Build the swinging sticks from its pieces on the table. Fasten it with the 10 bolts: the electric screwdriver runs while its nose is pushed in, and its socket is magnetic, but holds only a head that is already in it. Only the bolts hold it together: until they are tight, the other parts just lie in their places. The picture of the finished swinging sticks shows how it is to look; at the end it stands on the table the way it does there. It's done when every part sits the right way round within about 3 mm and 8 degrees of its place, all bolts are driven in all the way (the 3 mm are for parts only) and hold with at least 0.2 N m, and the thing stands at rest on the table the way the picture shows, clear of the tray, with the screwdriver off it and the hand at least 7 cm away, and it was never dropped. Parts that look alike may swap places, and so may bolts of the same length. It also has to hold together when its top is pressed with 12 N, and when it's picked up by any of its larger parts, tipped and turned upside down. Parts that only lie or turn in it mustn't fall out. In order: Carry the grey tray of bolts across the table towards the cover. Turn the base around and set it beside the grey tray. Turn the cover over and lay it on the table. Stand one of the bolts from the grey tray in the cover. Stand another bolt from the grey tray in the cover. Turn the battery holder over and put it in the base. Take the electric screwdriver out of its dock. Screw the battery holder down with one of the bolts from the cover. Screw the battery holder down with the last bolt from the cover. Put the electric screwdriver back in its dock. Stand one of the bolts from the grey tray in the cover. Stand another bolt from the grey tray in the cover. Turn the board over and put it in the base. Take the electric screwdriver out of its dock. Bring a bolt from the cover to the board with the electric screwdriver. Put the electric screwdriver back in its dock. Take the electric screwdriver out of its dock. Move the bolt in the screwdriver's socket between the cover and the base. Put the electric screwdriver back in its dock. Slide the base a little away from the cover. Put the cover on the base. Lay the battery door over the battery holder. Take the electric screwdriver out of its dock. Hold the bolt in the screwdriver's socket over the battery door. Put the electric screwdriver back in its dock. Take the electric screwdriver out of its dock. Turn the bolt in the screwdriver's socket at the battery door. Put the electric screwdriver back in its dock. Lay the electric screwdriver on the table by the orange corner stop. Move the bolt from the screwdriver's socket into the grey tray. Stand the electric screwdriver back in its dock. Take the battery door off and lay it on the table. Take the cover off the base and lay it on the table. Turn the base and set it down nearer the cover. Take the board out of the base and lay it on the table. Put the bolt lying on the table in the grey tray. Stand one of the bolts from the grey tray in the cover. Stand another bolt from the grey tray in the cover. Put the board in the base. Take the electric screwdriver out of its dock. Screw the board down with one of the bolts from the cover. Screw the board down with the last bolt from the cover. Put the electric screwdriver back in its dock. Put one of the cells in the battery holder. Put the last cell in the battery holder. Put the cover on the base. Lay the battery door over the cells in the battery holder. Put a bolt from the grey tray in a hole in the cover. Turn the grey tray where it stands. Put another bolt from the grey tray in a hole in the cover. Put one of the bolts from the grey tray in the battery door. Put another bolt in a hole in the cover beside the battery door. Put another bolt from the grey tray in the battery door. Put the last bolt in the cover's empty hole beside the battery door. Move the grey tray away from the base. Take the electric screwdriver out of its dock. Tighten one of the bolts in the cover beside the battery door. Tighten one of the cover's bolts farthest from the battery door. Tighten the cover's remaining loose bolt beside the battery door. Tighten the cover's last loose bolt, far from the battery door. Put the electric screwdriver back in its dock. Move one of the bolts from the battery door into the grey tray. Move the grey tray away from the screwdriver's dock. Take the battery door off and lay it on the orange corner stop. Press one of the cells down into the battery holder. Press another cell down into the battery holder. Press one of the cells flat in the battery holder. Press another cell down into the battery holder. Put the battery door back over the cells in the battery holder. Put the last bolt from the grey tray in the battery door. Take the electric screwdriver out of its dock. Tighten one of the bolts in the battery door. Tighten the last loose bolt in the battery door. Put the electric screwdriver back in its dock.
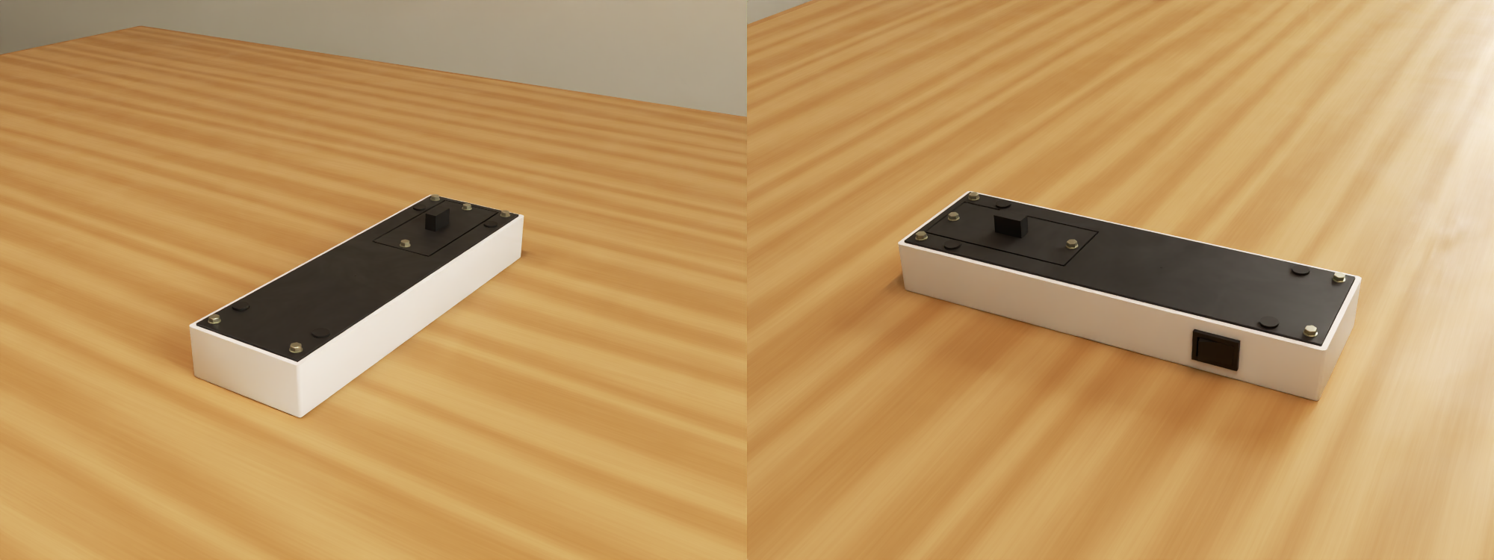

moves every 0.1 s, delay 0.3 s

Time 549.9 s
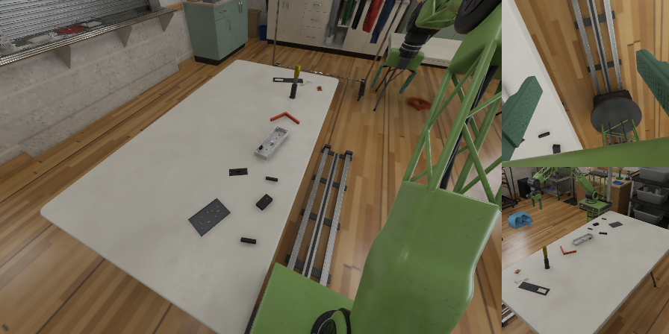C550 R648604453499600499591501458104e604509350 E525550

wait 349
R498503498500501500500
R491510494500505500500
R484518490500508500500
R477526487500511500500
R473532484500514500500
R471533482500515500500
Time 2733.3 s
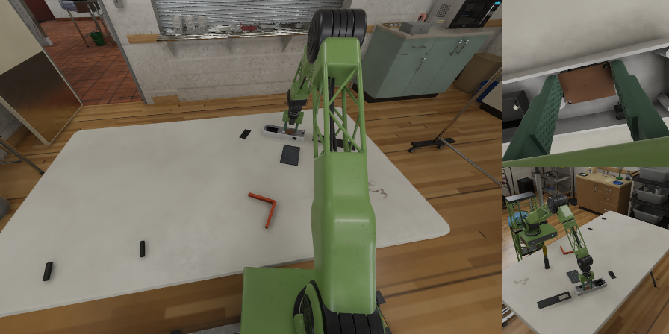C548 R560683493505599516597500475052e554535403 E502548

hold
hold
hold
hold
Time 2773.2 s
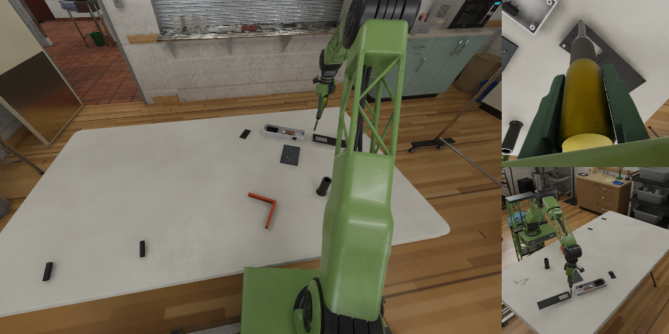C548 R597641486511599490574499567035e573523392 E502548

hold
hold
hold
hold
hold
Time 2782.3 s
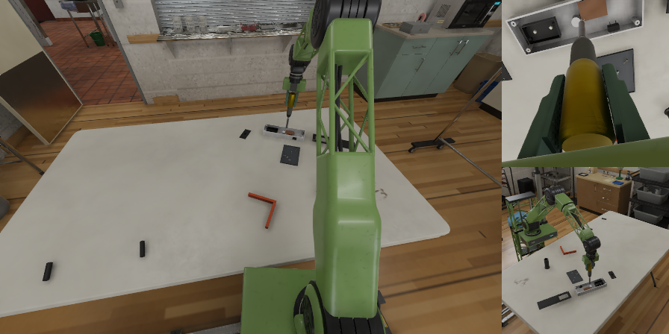C548 R553638488496599485597500475035e552522394 E502548

hold
hold
hold
hold
hold
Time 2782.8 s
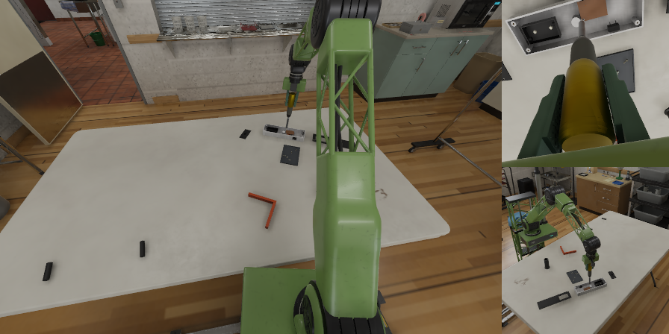C548 R553638488496599485597500475035e552522394 E502548

hold
hold
hold
hold
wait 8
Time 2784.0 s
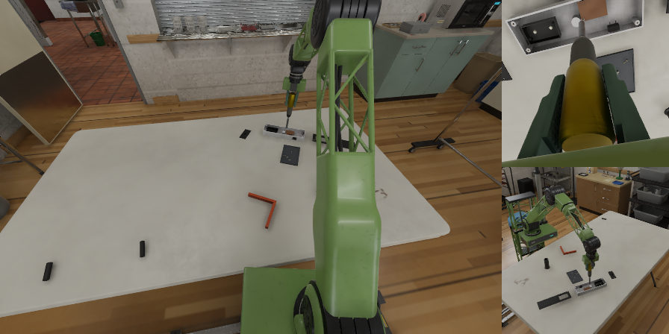C548 R553638488496599485597500475035e552522394 E502548

hold
hold
hold
hold
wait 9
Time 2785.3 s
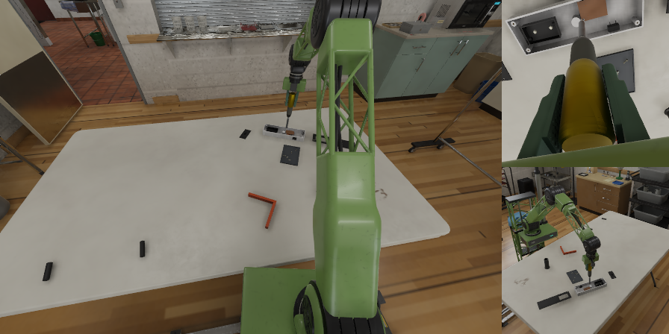C548 R553638488496599485597500475035e552522394 E502548

hold
hold
hold
hold
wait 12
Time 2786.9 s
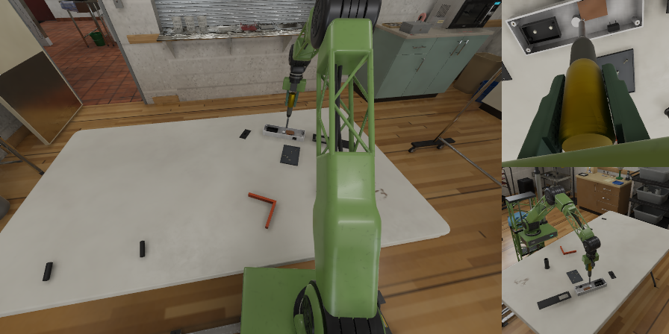C548 R553638488496599485597500475035e552522394 E502548

hold
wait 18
R500504499
R501511497
R501512497
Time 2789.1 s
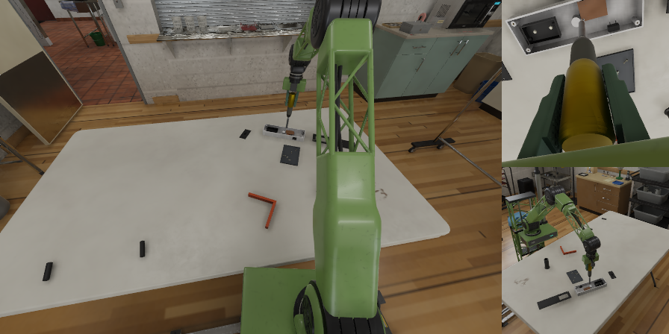C548 R553638488496599485597500475035e552522394 E502548

R501508498
R501504499
R500502500
R500500500
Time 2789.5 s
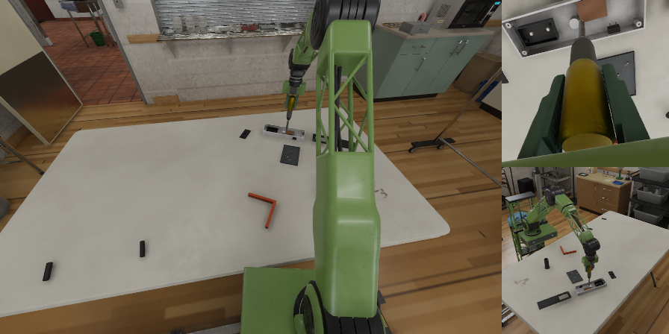C548 R553643487496599485597500475035e553523394 E502548

hold
hold
hold
hold
hold
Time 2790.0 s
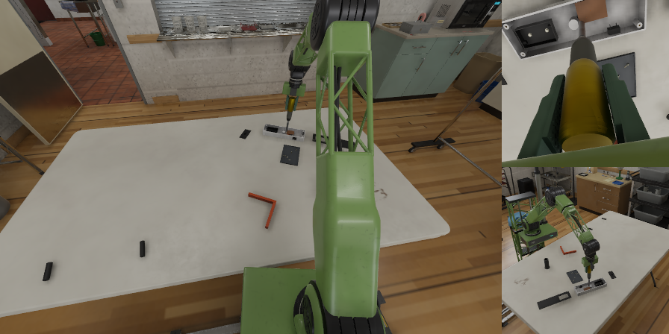C548 R553644487496599485597500475035e553524395 E502548

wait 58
R499500499
hold
R500501500
R500501501
R500501501
R500501500
R501502499
